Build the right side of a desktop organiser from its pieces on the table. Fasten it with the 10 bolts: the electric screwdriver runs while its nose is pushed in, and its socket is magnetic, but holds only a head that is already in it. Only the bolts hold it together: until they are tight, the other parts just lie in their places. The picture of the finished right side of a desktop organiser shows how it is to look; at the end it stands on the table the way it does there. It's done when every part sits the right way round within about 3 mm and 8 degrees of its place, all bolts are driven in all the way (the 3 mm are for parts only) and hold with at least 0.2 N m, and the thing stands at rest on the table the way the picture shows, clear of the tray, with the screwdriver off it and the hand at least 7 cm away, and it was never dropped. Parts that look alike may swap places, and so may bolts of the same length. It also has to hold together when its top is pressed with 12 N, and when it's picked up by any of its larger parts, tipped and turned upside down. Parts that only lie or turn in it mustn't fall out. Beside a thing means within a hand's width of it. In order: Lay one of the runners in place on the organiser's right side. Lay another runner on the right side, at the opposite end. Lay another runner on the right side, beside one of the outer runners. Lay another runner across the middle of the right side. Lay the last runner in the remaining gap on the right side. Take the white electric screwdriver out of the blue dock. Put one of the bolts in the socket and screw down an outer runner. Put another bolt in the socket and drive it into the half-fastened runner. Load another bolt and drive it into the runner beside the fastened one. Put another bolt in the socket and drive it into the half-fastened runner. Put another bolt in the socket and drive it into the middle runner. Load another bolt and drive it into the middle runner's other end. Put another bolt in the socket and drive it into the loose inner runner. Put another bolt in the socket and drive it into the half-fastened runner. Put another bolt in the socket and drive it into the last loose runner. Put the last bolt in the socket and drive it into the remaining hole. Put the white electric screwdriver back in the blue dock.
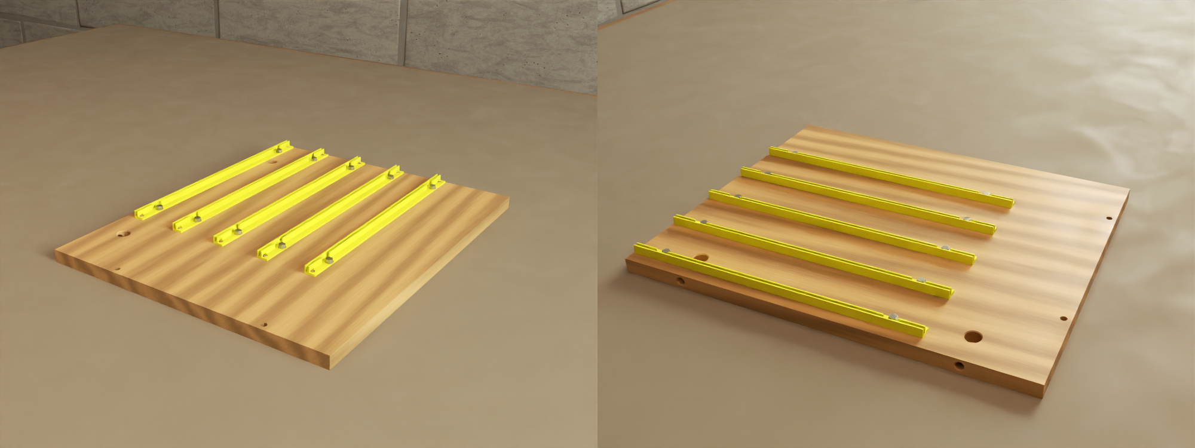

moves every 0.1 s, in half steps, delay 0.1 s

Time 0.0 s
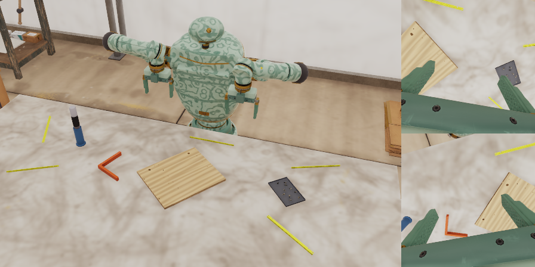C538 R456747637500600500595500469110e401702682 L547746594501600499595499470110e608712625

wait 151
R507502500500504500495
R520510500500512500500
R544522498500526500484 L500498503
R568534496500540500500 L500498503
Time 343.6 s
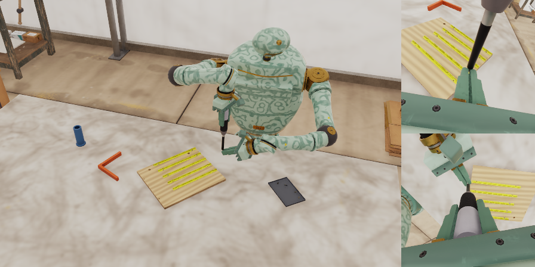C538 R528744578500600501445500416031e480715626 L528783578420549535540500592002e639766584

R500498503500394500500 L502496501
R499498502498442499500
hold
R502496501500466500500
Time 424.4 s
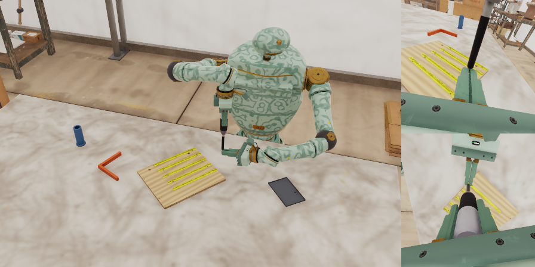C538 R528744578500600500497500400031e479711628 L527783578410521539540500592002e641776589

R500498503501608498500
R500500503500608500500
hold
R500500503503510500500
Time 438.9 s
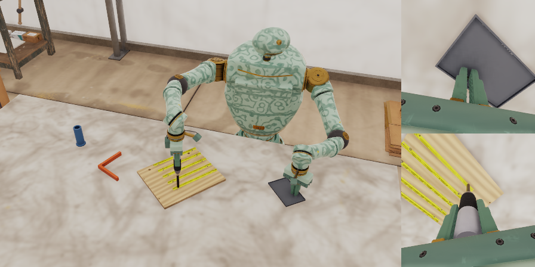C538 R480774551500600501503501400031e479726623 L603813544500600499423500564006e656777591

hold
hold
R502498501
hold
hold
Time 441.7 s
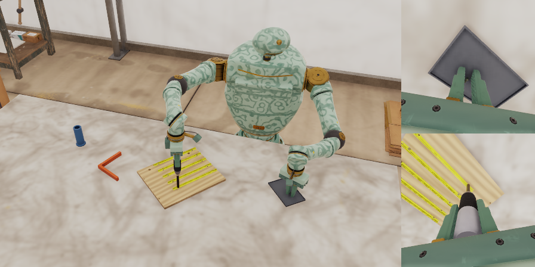C538 R480775551500600500503500400031e478727623 L599813542500600500423500564014e651776589

L507472510500500500494
L514468515
L517472520
R499508502 L512482517
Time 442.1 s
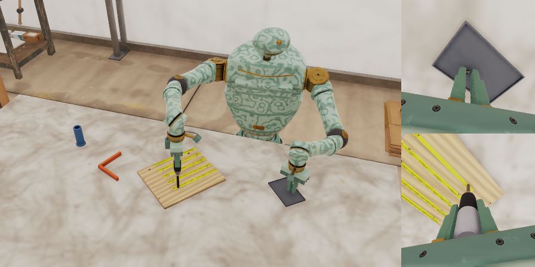C538 R480775551500600501503501400031e478727623 L601807545500600499423500564009e656773589

hold
R500508500
L500500500
hold
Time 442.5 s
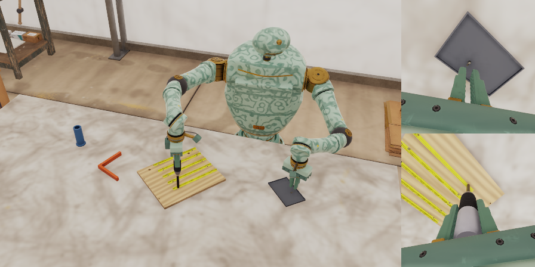C538 R480776551500600501503501400031e478727623 L602806546500600499423500564009e657772589

hold
hold
R499508502
hold
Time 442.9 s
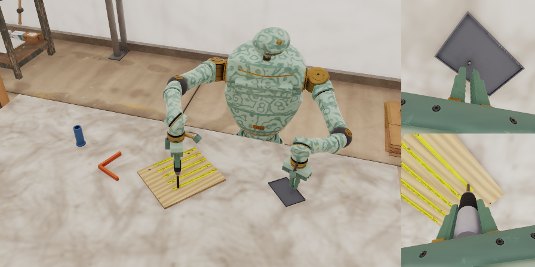C538 R480776551500600501504501400031e478727623 L602806546500600500423500564009e657772589

hold
hold
hold
hold
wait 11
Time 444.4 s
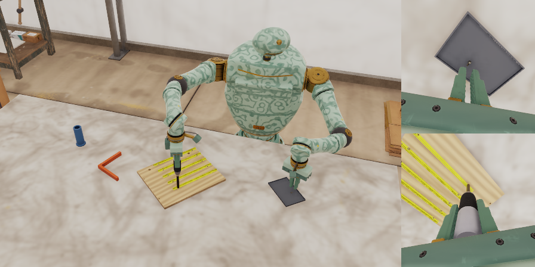C538 R480776551500600500503500400031e478727623 L602806546500600500423500564009e657772589

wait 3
L503508500498510499500
L503518500498524499500
L503526500500528500500e501516508
L502528501500524500500
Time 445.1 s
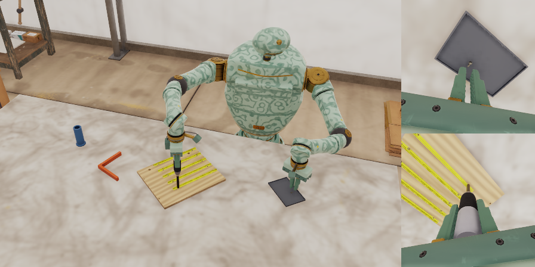C538 R480776551500600500503500400031e478727623 L602808546500600499431501572009e657774590

L502522501500516500500
L502514501
L500508500
L500506500
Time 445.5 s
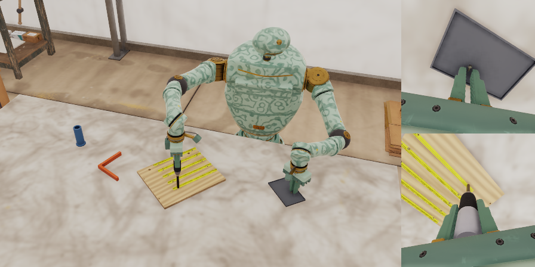C538 R480776551500600500503500400031e478727623 L603812546500600499438501578009e657777591

hold
hold
L500500500500500500491
hold
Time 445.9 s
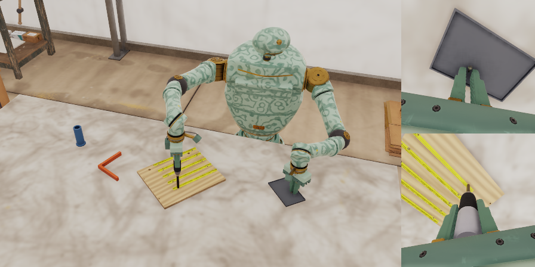C538 R480776551500600500503500400031e478727623 L603813546500600499438501578002e657777591

hold
hold
hold
hold
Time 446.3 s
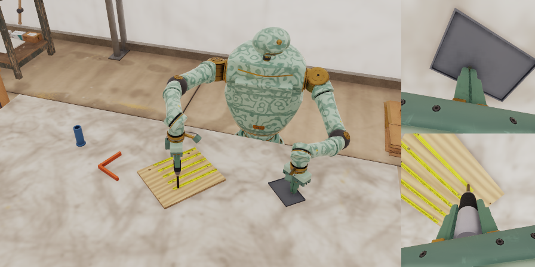C538 R480776551500600500503500400031e478727623 L603813546500600499438501578002e657777591

hold
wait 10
L500498500
L500484500
L499468502
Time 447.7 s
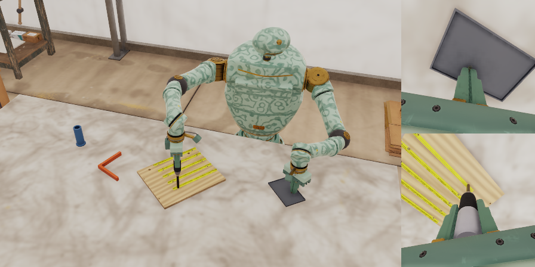C538 R480776551500600500503500400031e478727623 L603812546500600499438501578002e657776591

L497446500500496500500
L493436502502488501500
L480450503504464505500
L465472506507438510500
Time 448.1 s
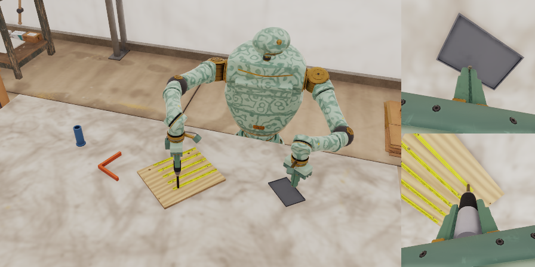C538 R480776551500600500503500400031e478727623 L601801547498600500429499570002e658768587

L454490508512420511500
L448496509513412512500
L446500509514408511500
L446500509517408510500
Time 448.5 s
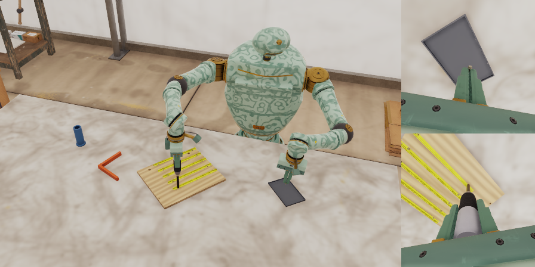C538 R480776551500600500503500400031e478727623 L591800548488599505402488516002e655764585

L446500509521408508500
L447498510521410508500e480498497
L447498510525410506500
L447500510528410506500
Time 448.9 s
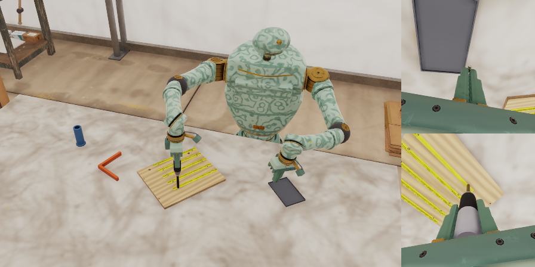C538 R480776551500600500503500400031e478727623 L581800550479597509411484458002e652763584

L448500509529410504500
L447500510532412504500
L446498509535412504500
L446498509538414503500
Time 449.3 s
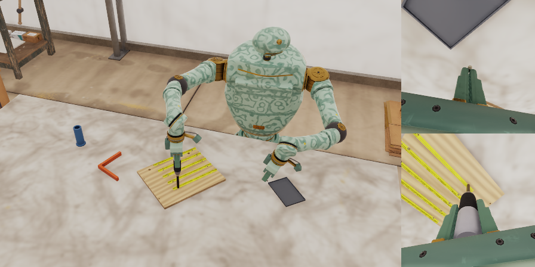C538 R480776551500600500503500400031e478727623 L568800552467593514463501407002e646761583

L447498508540416500500
L448500509543416500500
L447498510544416498500
L448498509547418498500
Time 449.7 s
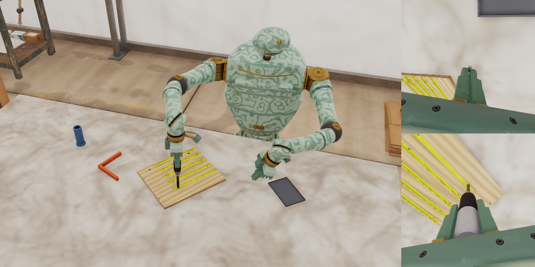C538 R480776551500600500503500400031e478727623 L559800554459589518516526405002e642760583

L448498509550422497500
L448500509551422496500
L447498510552422494500
L447498510554424495500
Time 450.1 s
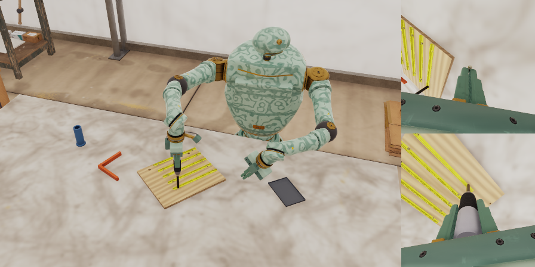C538 R480776551500600500503500400031e478727623 L547800557448582523567556450002e635760583

L448500509558426493500
L448498509560428493500
L448498509562428491500
L448498509562430491500
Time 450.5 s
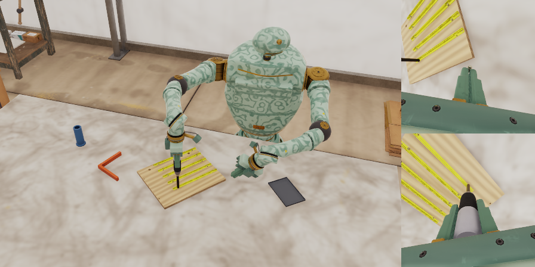C538 R480776551500600500503500400031e478727623 L537800559440576527580560508002e631760584

L448498509563434490500
L448498509566436489500
L448498509568436489500
L450500507568440489500
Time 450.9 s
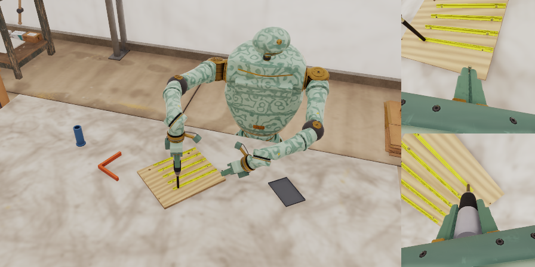C538 R480776551500600500503500400031e478727623 L526799561432567530565535568002e624760585

L458508506556452489500
L471518506540466493500
L485530504522482497500
L497538500
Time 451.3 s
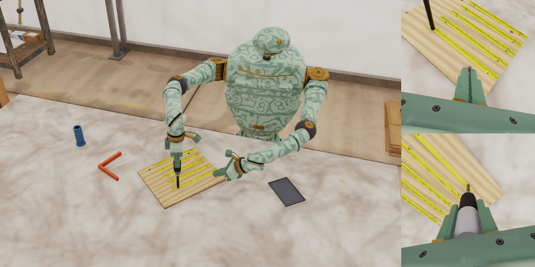C538 R480776551500600500503500400031e478727623 L518803562427560532540500592002e616762588

L500534500
L500526500
L498516499
L500512500
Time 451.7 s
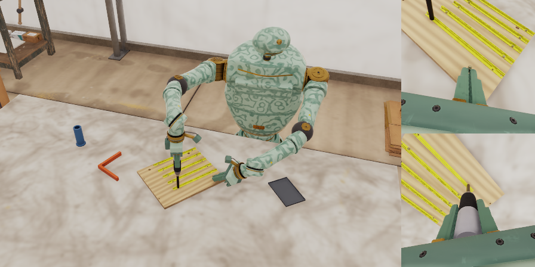C538 R480776551500600500503500400031e478727623 L518808562427560532540500592002e614765589

L500508500
L500508500
hold
hold
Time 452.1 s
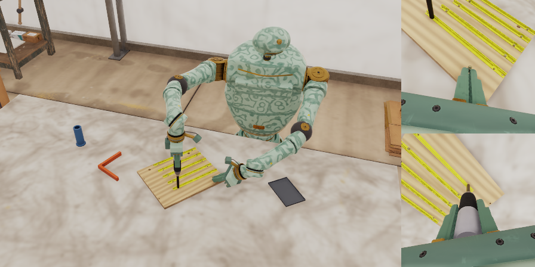C538 R480776551500600500503500400031e478727623 L518809562426560532540500592002e613765590

L500508500500500497500
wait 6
R500506500
hold
R500502500
R500498500
R500496500
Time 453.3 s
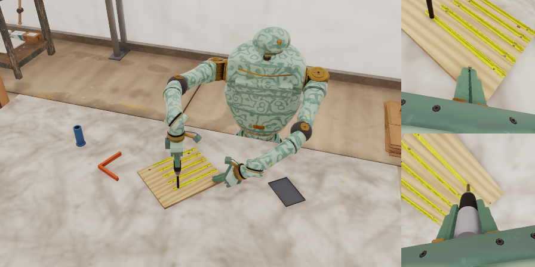C538 R480775551500600500503500400031e478727623 L518809562427560532540500592002e613765590

R500494500
R499488502
R500476503
R500464503
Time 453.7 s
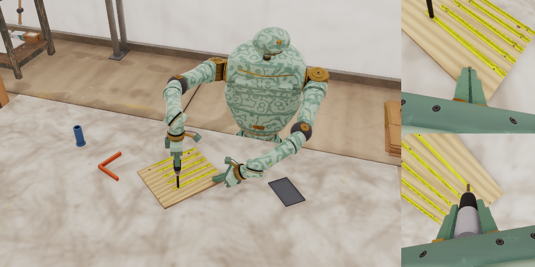C538 R480774551500600501503501400031e478726623 L518809562427560532540500592002e613765590

R506454505500498500500 L502504501
R516442509500492500500 L502498501
R538440523500482500500 L503484502e514488488
R557444538500472500500 L504464505500500503500
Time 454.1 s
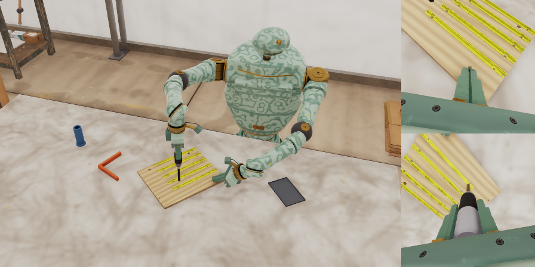C538 R483762553500600501509500400031e479719625 L518808562427560532540500592002e614764589

R568448549500468500500 L514446518505500514500
R574448555501466498500e481476526 L525438534511500526500
R576448555501464498500 L538434549515500536500
R576450552501462498500 L546430559520502543500
